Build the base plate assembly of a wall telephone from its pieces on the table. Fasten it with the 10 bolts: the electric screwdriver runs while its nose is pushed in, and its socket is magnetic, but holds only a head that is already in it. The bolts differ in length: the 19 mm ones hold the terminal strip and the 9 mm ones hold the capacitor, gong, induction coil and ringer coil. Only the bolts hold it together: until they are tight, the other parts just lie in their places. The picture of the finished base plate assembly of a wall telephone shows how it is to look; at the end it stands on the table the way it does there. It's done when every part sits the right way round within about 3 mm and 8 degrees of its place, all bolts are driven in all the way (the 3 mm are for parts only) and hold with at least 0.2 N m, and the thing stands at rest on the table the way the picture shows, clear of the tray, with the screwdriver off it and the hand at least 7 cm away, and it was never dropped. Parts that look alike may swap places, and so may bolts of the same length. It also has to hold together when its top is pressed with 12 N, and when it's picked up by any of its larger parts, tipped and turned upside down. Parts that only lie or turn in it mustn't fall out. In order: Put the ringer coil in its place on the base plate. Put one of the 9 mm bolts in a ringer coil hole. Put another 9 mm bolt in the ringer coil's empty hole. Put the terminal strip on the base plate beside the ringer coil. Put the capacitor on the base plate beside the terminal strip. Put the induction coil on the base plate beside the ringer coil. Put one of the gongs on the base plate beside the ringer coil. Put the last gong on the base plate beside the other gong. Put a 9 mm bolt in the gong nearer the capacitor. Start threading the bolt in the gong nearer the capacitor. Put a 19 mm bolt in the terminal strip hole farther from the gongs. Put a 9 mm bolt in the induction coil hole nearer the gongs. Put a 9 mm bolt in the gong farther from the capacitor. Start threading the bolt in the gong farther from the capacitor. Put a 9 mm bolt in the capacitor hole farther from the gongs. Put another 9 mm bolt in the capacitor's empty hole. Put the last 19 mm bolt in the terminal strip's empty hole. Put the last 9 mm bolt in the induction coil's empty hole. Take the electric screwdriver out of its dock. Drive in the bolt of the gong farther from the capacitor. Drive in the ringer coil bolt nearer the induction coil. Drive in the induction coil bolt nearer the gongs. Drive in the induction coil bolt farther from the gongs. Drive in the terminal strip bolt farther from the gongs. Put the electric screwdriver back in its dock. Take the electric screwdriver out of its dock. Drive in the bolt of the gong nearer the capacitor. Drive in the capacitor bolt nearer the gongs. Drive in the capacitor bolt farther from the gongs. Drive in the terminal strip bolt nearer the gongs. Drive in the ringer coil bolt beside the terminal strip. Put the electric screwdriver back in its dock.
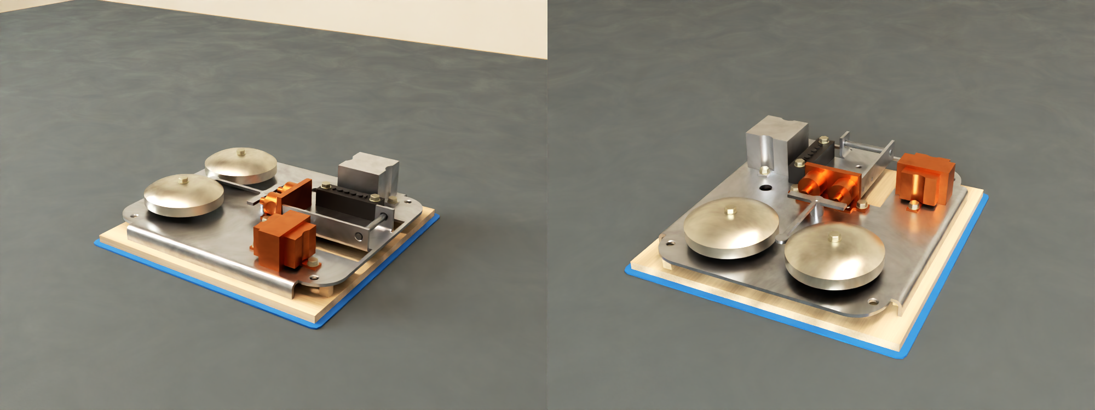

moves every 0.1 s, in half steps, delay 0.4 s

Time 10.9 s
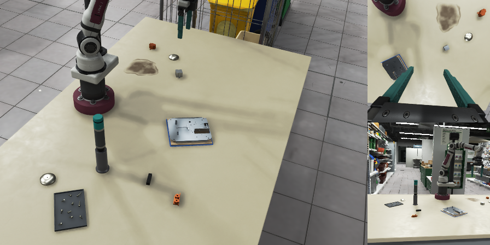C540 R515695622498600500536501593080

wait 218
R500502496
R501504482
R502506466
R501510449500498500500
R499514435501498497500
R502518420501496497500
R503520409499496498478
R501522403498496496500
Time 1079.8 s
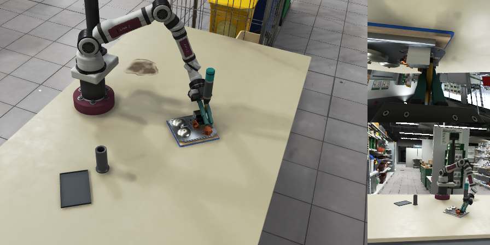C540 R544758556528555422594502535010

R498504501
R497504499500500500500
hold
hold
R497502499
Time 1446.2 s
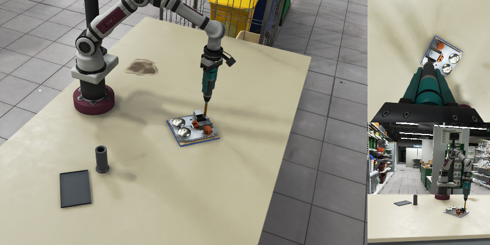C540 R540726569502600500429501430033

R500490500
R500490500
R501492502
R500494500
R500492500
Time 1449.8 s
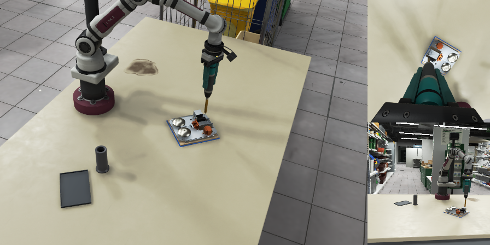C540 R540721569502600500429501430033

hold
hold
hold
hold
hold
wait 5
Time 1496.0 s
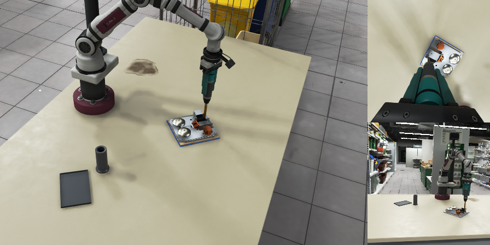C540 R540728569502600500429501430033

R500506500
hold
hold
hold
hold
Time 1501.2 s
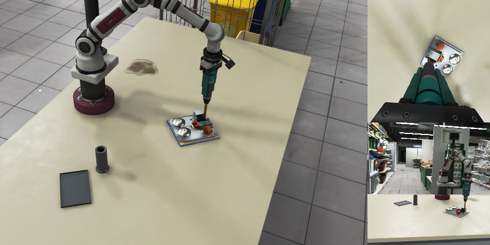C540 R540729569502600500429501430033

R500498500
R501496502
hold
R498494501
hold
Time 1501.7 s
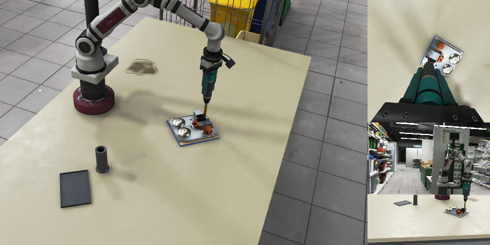C540 R540728569502600500429501430033

R500494500
hold
hold
hold
hold
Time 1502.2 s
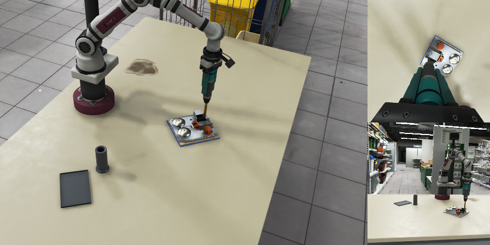C540 R540728569502600500429501430033

hold
hold
hold
hold
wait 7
R500496500
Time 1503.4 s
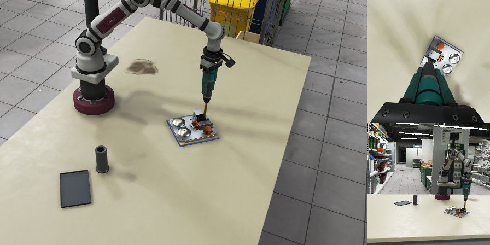C540 R540727569501600500429501430033

R500494500
R500490500
R500488500
R500486500
R500486500
R502484499
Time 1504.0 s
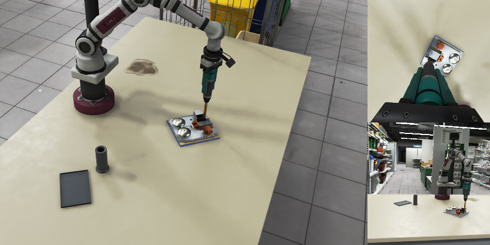C540 R540727569501600501429501430033

R502482499
R500486500
hold
hold
hold
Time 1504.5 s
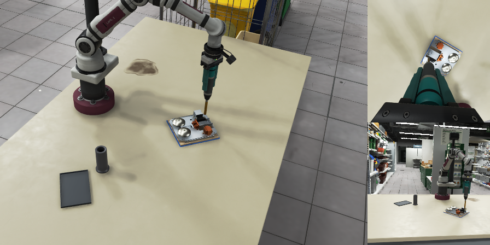C540 R540723569502600501429501430033

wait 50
R500494500
R500482500
R498466501
R488452503
R472444506
R447442504498506501500
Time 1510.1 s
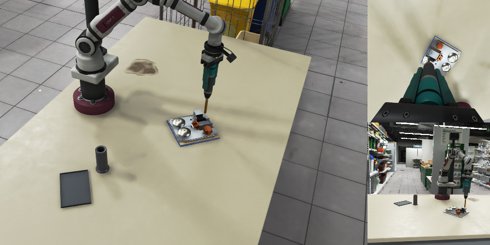C540 R540721569501600501429501430033

R428444495496514502500
R418456477497524503500
R418470462497532503500
R423480455495536504500
R431488452496536506500
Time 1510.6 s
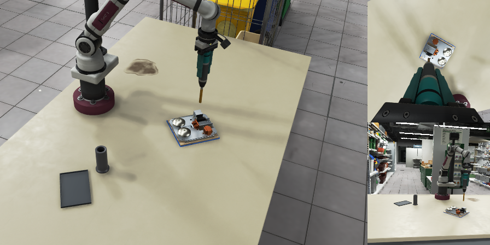C540 R531708570502600499426501432033

R433490447498536505500
R432490440497538503500
R431490434497538503500
R432488430498536505500
R428486427500534504500
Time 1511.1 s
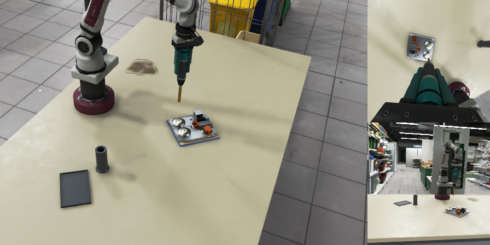C540 R511702559500600497410498457033

R426486426500534504500
R423484425502534504500
R425482424502532504500
R427482423499532503500
R428480422498534501500
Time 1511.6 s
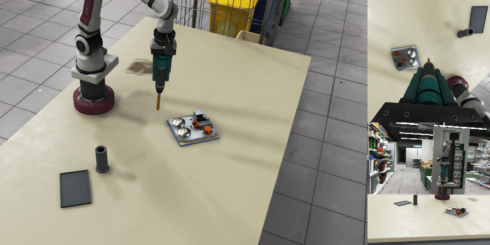C540 R492699540497600497401496490033

R426478426498536501500
R425480428498536501500
R427484434497536499500
R429492438496536500500
R433508442496536500500
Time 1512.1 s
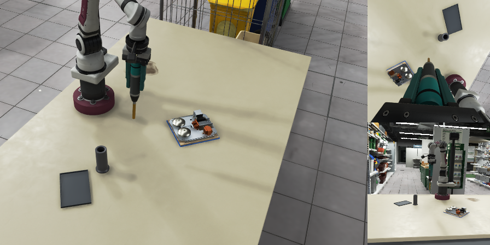C540 R472694519496600501402496522033

R439524451497534497500
R451542463497528497500
R464556474497520499500
R482554488498510501500
R493544499498504501500
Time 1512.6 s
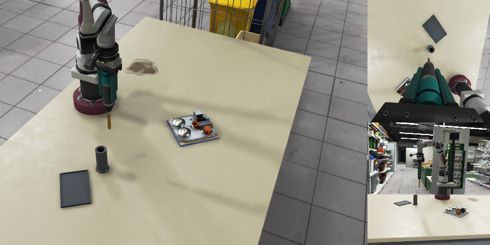C540 R453693502499600500415499553033

R498532501
R498522501
R498510501
R501502502
hold
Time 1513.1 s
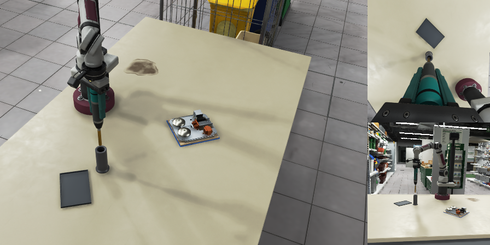C540 R447706498500600498423501563033

hold
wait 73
R501506502
R500516504
R500534504
R500550504
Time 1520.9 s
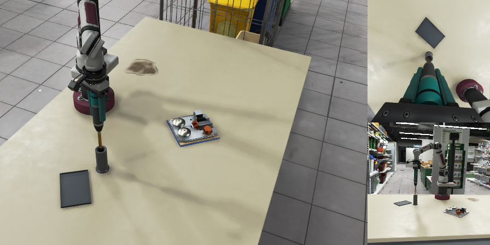C540 R447709498500600498423501563033

R499558503
R497560503
R498552501
R502540499
R502524499
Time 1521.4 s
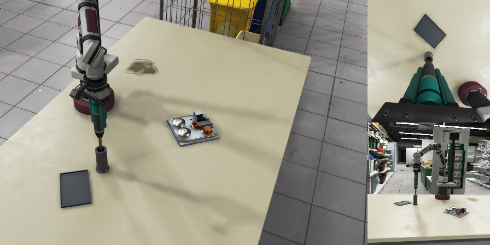C540 R447718499500600498423501563033

hold
R500498500
hold
hold
R500498500
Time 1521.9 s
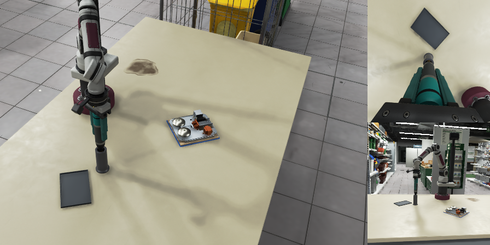C540 R447730499500600498423501563033

R500502500
R500506500
R497508499
R497508499
R500508500
R500508500
R500506500
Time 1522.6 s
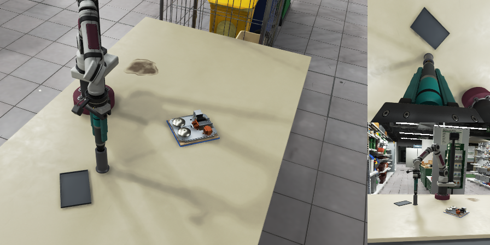C540 R447731499500600498423501563033

R499504503
R499504503
hold
hold
hold
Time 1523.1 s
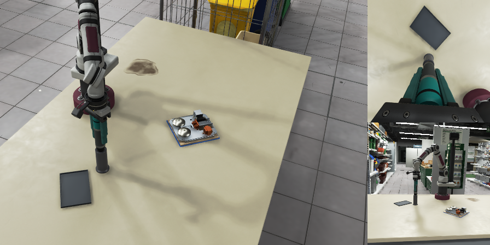C540 R447733499500600498423501564033

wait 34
R499504503503500501521
hold
hold
hold
hold
hold
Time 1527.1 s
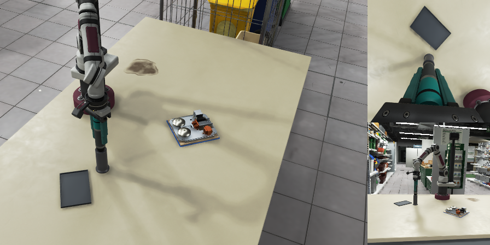C540 R447734499500600498423502563033

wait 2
R500496500
R500490500
R499480498
R502468499
R504452498
R501436497
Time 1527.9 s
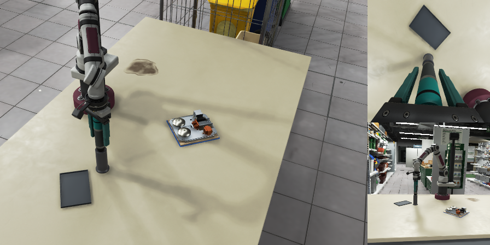C540 R447734499500600498423501563054

R499426498
R498422501
R498430501
R498446501
R499464503
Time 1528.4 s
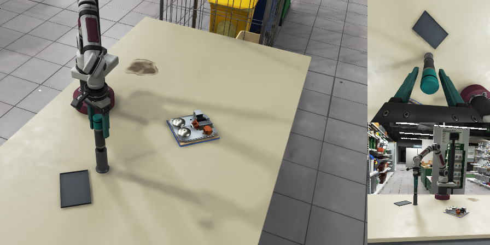C540 R447723499500600498423501563054

R501478502
R502488499
hold
hold
hold
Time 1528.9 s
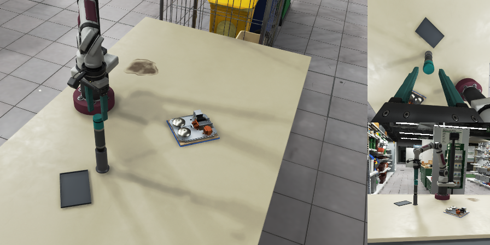C540 R447706499500600498423501563054

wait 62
R498488501
R498472501
R499458498498502501500
R498446496496506500500
R498448495493514499500
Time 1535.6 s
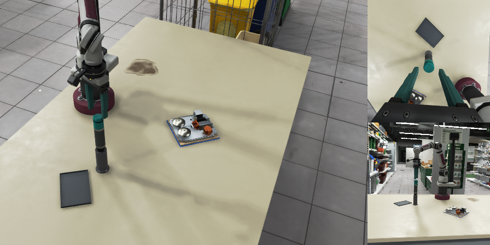C540 R447704499500600499423501563054

R494458492488522499500
R489478490485528500500
R482498488482530504500
R475518487483528505500
R470530487483528505500
